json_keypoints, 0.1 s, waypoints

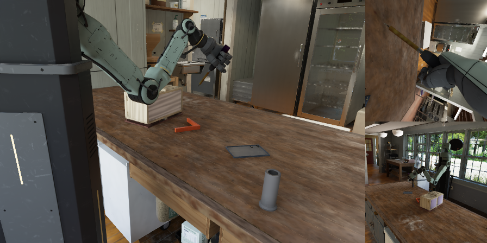R 497 -557 300, -47 -67 -57, 86 -48 -15, 0, tips 44 76 123, 27 50 77, 7 48 77, -14 45 71. Base. Camera -622 -312 425, 95 -3 -32, -3 -100 2
{"arm": {"points": [553.6, -476.9, 368.8, 488.4, -552.6, 301.6, 505.7, -562.2, 298.6], "thumb": [44.1, 76.2, 123.4], "index": [27.2, 50.0, 77.0], "middle": [6.9, 48.3, 77.1], "ring": [-13.6, 45.4, 70.9]}, "base": [0.0, 0.0, 0.000]}

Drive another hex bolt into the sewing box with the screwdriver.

{"arm": {"points": [601.7, -433.6, 381.8, 549.2, -526.6, 326.1, 567.8, -533.6, 324.0], "thumb": [43.2, 79.2, 121.0], "index": [27.8, 57.0, 70.1], "middle": [6.7, 51.3, 75.1], "ring": [-13.7, 46.5, 68.7]}}
